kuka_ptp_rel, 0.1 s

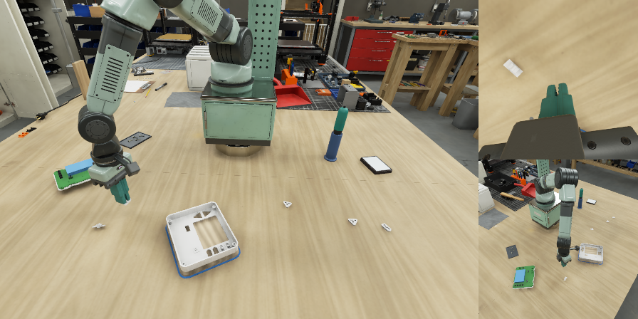R joints 22 56 -17 102 32 27 49, 402 -303 60, 0 1 -100, -95 33 0, 4. Camera 887 24 534, -82 -2 -57, -4 100 2

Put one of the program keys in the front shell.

PTP_REL {A1 -2.27, A2 -0.76, A3 0.33, A4 0.44, A5 -0.85, A6 0.03, A7 -0.13}
GRIP(3.2)
